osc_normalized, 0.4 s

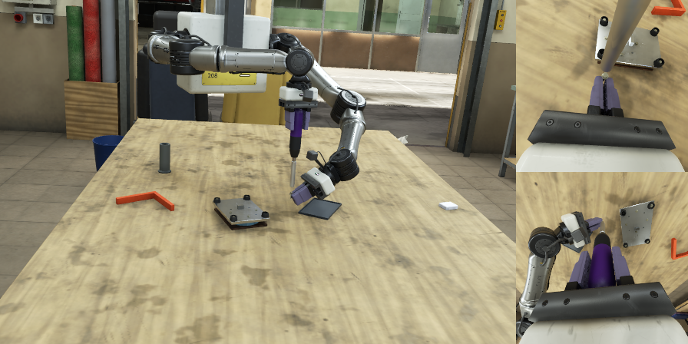R 624 5 298, 5 1 -100, -5 -100 -1, 32. L 621 27 79, -3 -85 -53, -100 4 0, 3. Base. Camera 1943 -690 633, -87 39 -31, 39 92 6

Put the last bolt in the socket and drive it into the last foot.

[-0.012, 0.004, -0.086, 0.000, 0.000, 0.000, 1.00, 0.000, 0.000, 0.000, 0.000, 0.000, 0.000, 0.93, 0.000, 0.000, 0.000]
